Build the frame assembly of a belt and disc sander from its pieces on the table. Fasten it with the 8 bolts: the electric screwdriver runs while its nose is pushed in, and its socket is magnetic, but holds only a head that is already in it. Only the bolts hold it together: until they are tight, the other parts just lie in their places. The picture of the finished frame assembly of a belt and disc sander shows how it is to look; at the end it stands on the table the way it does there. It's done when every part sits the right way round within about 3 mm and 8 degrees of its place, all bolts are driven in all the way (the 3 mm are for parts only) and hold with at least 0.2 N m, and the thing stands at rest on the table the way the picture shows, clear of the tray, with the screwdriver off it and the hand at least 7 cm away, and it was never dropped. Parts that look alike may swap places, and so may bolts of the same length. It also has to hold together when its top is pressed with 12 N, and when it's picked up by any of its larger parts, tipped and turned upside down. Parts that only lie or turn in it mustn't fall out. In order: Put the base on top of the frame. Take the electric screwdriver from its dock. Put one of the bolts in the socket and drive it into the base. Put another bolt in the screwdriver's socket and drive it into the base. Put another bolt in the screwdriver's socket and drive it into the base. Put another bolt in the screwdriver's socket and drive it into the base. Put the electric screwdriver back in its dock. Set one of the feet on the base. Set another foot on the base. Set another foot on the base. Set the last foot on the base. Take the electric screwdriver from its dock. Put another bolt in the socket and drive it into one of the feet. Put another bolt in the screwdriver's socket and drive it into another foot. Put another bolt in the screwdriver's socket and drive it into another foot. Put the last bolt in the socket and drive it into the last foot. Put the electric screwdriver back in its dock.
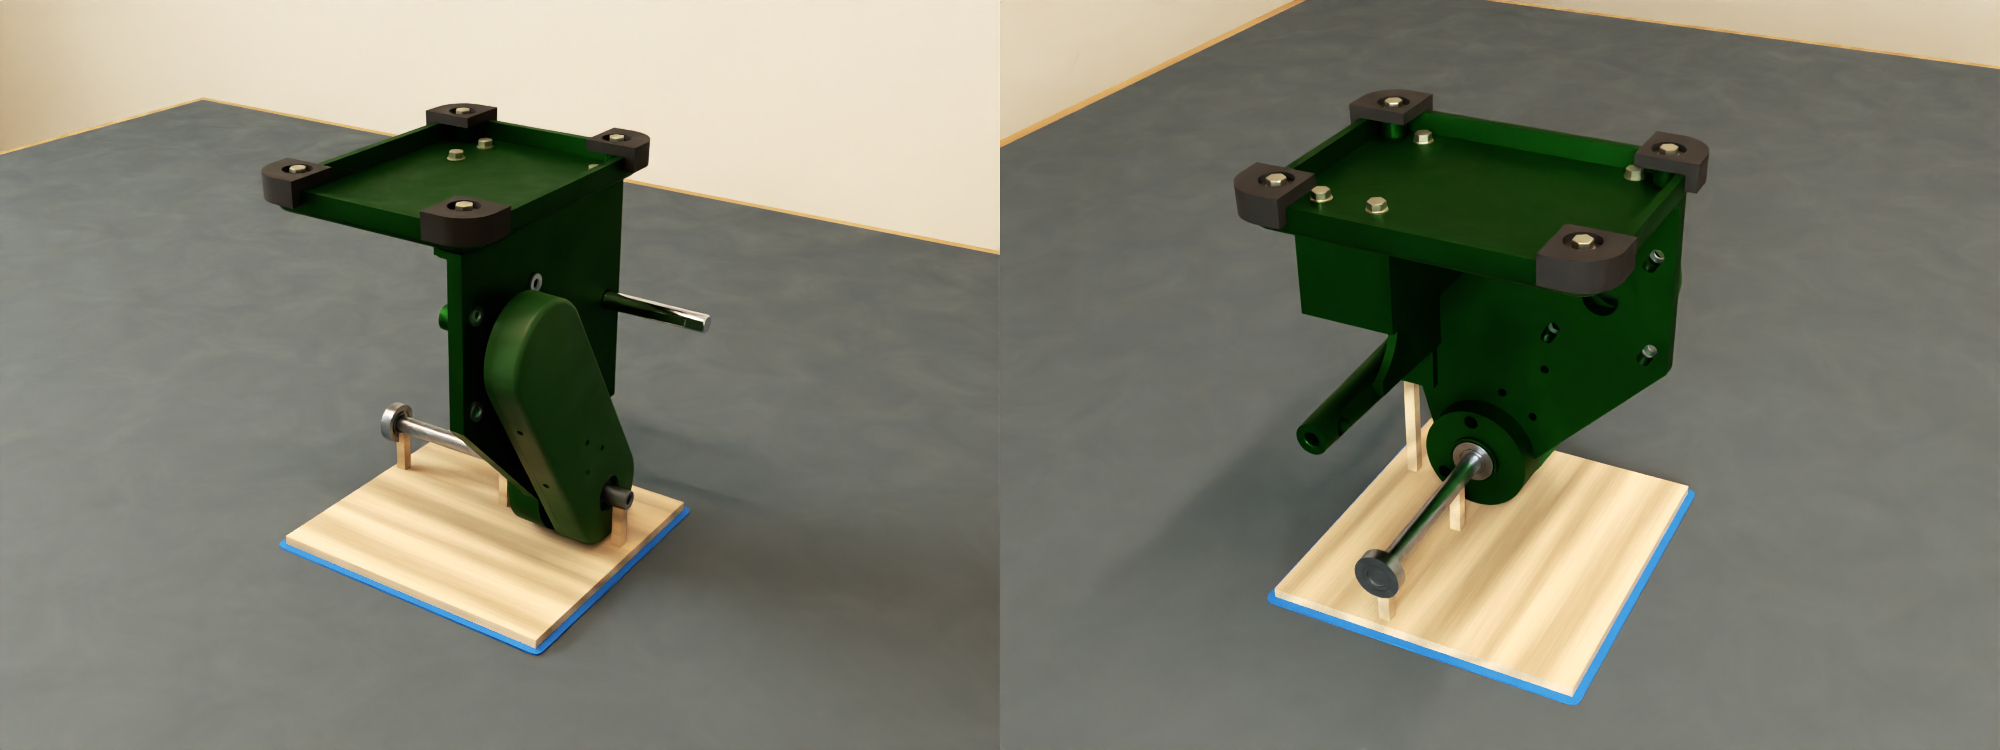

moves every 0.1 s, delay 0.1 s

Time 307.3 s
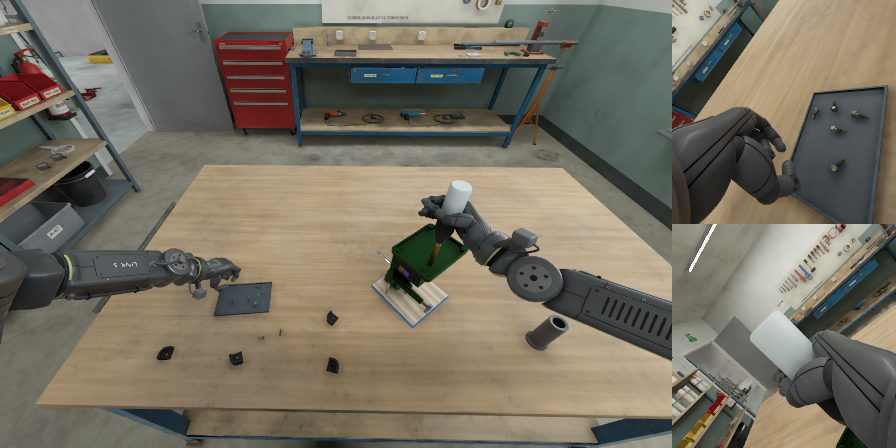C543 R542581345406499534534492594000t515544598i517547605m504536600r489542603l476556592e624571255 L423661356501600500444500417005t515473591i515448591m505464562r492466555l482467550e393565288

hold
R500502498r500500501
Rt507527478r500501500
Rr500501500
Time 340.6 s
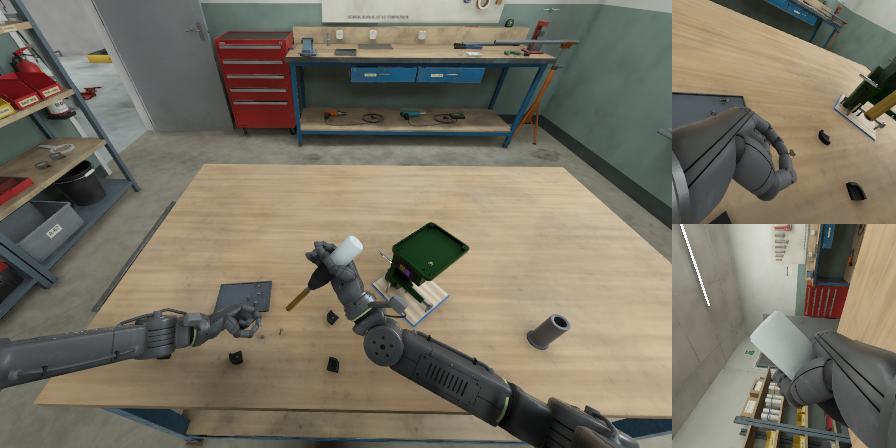C544 R488594331424437514504518598000t515544598i517547605m504536600r489541603l476555592e581619263 L452649320586547481493473404000t515466590i516454590m506462554r491464548l481465544e376574264

R497506498502498503500r500503501
R494513498504496505500
R491519497506494508500r500500499 L501499500
R488523496507493509500r501496499 L502498500
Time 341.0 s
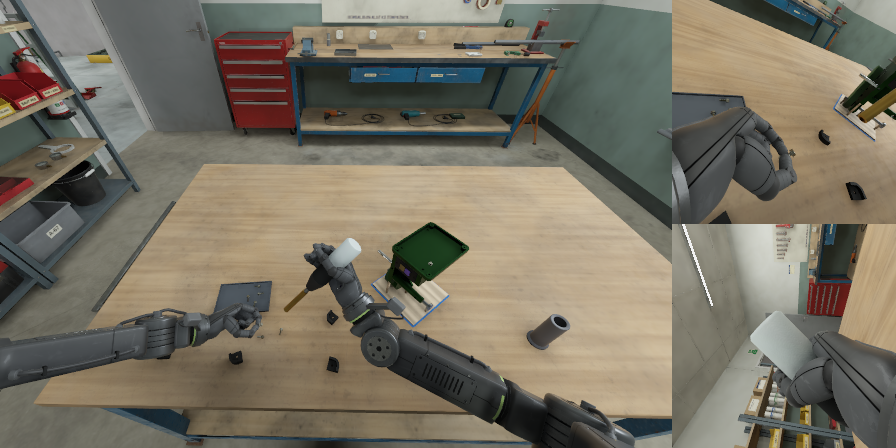C544 R486597330426434511501515599000t514544598i517547605m504536600r489544604l476555592e580618266 L452649320586547481493473404000t515466590i516454590m506462554r491464548l481465544e376574265

R486525495507493509500i499471483r501495498
R485524494507493508500r501497499
R486520495505494506500r499502501
R488516495503496504500
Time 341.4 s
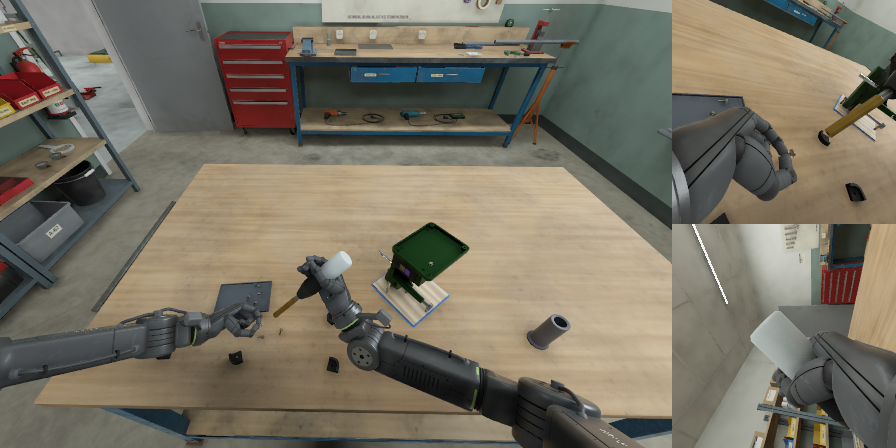C544 R482605329433425499492506599000t514545598i517547605m504536600r490540603l476555592e572618272 L452649320586547481493473404000t515466590i516454590m506462554r491464548l481465544e376574265

R491510496502498502500r499502501
R494506497r500499500
R497502498
hold
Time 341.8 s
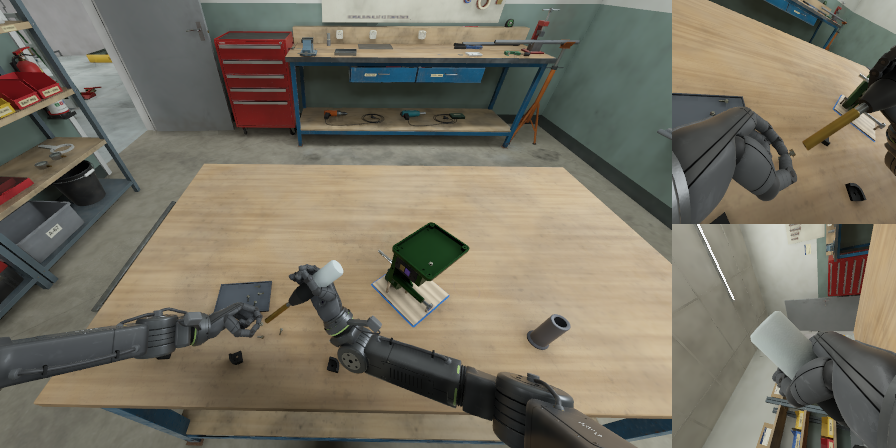C544 R479609328436424496489504599000t515545598i517547605m504536600r489543604l476555592e568619273 L452649320586547481493473404000t515466590i516454590m506462554r491464548l481465544e376574265

Rr500501500
L501498499
Rl500499500
R501499499r501497499
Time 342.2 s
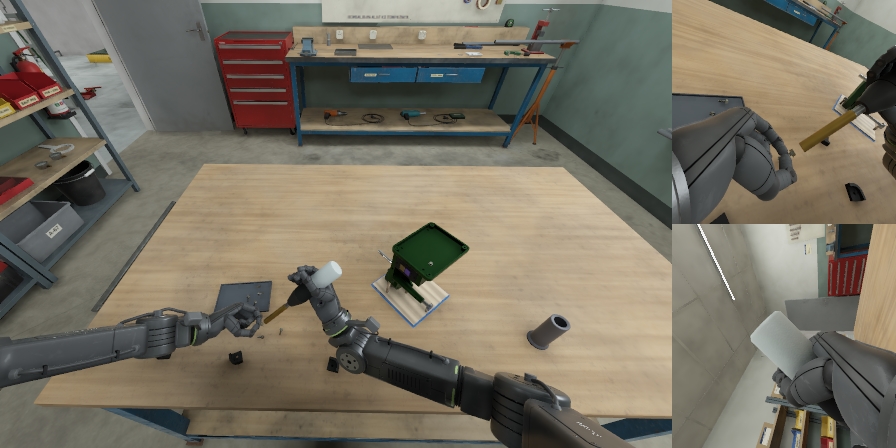C544 R479609328435424496489504599000t514545598i517547605m504536600r489544604l476555592e568619273 L452648320586547481493473404000t515466590i516454590m506462554r491464548l481465544e376574265

hold
hold
Rr499500500l501499500
Ri499471482r499501500
hold
hold
Rr501499500
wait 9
L503499499
L505498499
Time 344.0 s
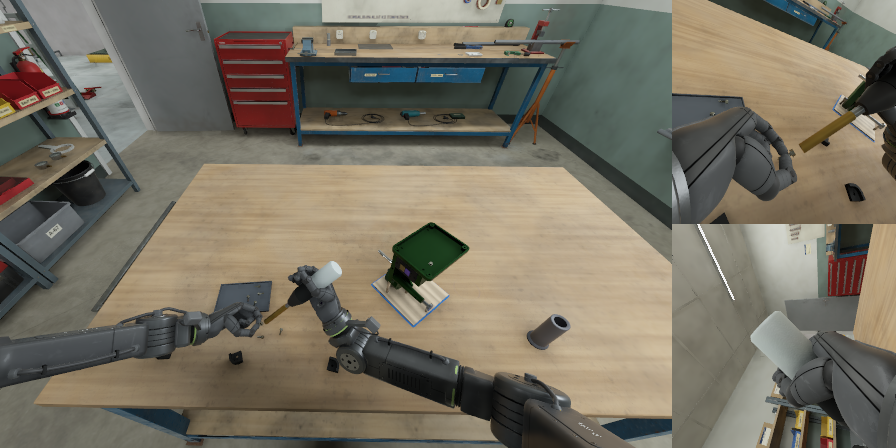C544 R479609328435424496489504599000t514544598i517547605m504536600r489542604l476555593e568619272 L452648320586547481493473404000t515466590i516454590m506462554r491464548l481465544e376574265

L506498499
L506497499
L505497500
hold
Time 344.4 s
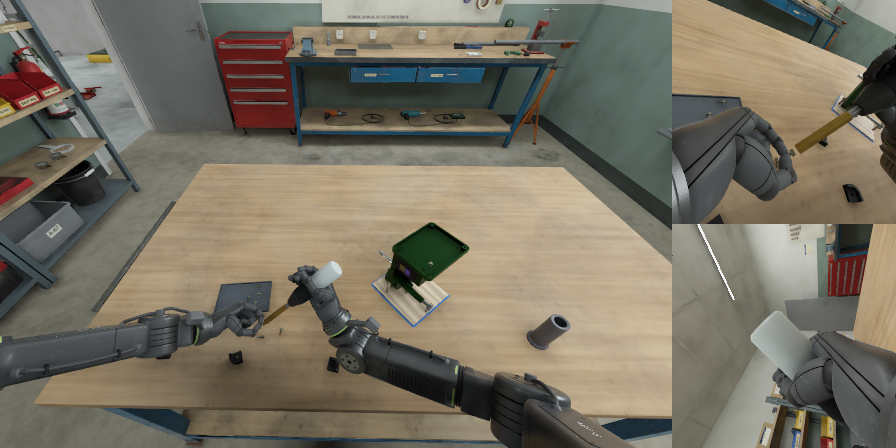C544 R479609328435424496489504599000t514544598i517547605m504536600r489542604l476555593e568619272 L454648320586547481493473404000t515466590i516454590m506462554r491464548l481465544e376574265

L502497500t501498500
L501498500
L501498500
Lt500497499i500503499
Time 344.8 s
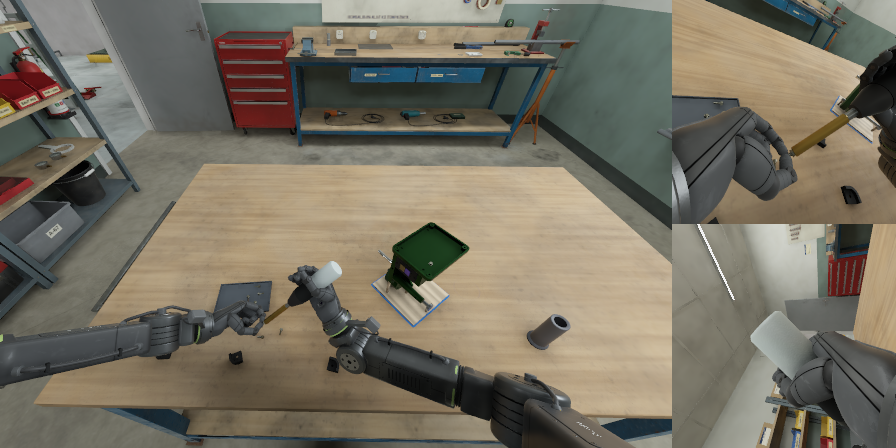C544 R479609328435424496489504599000t514544598i517547605m504536600r489542604l476555593e568619272 L454647320586547481493473404000t515466590i516454590m506462554r491464548l481465544e376574265

hold
L501499498
Li501504498
L502500498
L502500498
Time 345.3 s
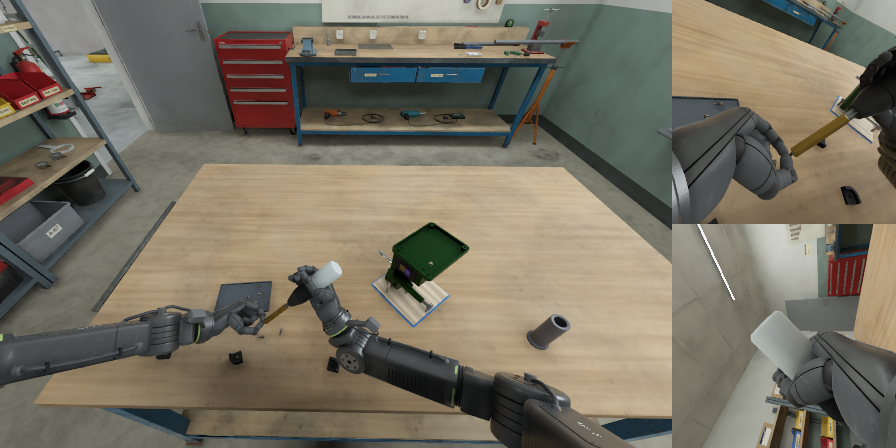C544 R479609328435424496489504599000t514544598i517547605m504536600r489542604l476555593e568619272 L454647320586547481493473404000t515466590i516454591m506462554r491464548l481465544e376574265

Lt500496498
L502500499
hold
L501500500
hold
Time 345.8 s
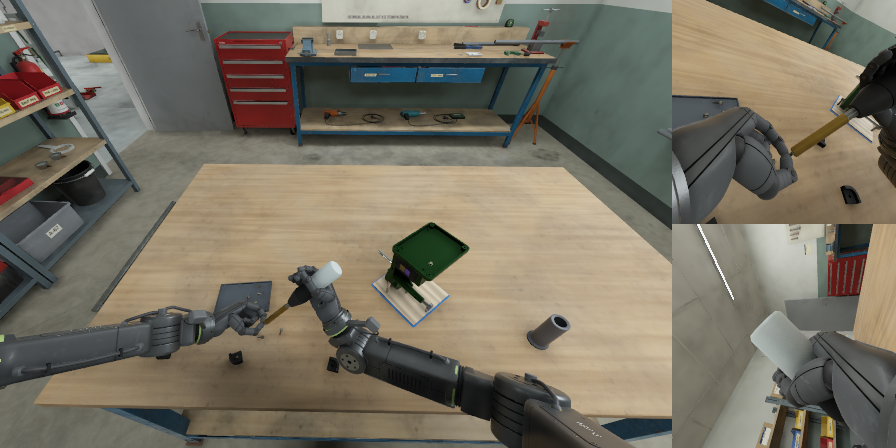C544 R479609328435424496489504599000t514544598i517547605m504536600r490542604l476555593e568619272 L455648320586547481493473404000t515466590i516454591m506462554r491464548l481465544e376574265

hold
L501498499
hold
L502498499
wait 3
